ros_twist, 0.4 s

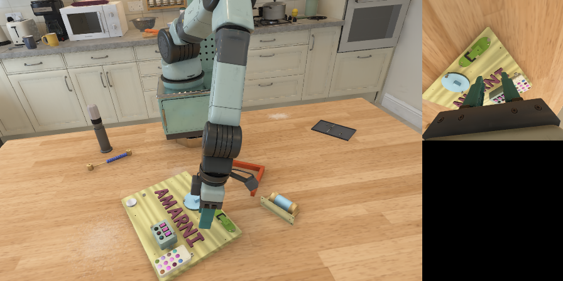R 504 -20 70, 2 -23 -97, 100 -9 4, 39. Camera 945 -31 575, -84 8 -54, 13 99 -7

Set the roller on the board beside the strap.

twist: {linear: {x: -0.049, y: 0.202, z: -0.001}, angular: {x: -0.42, y: -0.03, z: 0.58}}
gripper: {position: 0.085}
